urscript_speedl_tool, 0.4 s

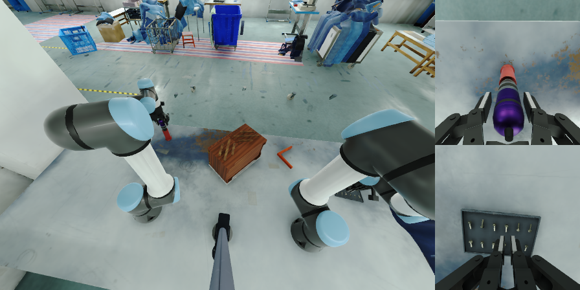R 753 800 295, -1 100 0, -99 -1 15, 9. L -375 691 708, 1 100 0, 99 -1 -14, 52. Camera 856, 0 80 60, 100 0 0

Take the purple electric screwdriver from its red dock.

speedl(in_tool([0.000, 0.000, 0.000, 0.00, 0.00, 0.00]), a=5) # right
rq_move(227) # right
speedl(in_tool([0.000, -0.001, 0.002, 0.00, 0.00, 0.00]), a=5) # left
rq_move(218) # left
